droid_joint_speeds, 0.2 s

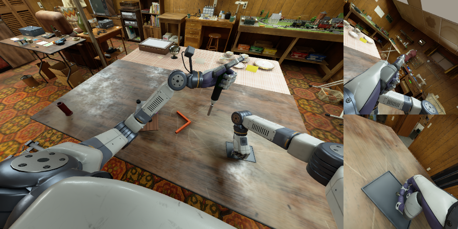R joints 71 22 -102 61 93 -100 -165, 512 -214 -1, 0 -1 -100, -90 -44 0, 0, tips 18 39 105, 19 55 107, 6 45 63, -10 42 56, -22 42 51. L joints 40 18 -29 108 77 -46 62, 533 -62 416, -26 -96 -4, -96 26 -4, 0, tips 65 -95 80, 23 -36 61, 5 -31 62, -11 -29 59, -28 -41 72. Torso joints 706. Base. Head 22 49. Camera 123 29 653, 60 24 -76, 37 -93 0

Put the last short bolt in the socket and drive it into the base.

[0.06, 0.04, 0.03, 0.08, 0.02, -0.07, 0.04, 1.00, -0.003, 0.007, -0.001, -0.003, -0.007, 0.000, 0.000, 0.000, 0.000, 0.000, 0.000, 0.000, 0.000, 0.000, 0.000, 0.00, 0.00, 0.00, -0.01, 0.00, 0.00, -0.01, 1.00, 0.000, 0.000, 0.000, 0.000, 0.000, 0.000, 0.000, 0.000, 0.000, 0.000, 0.000, 0.000, 0.000, 0.000, 0.000, 0.000, 0.000, 0.000, 0.00, 0.00, 0.00]
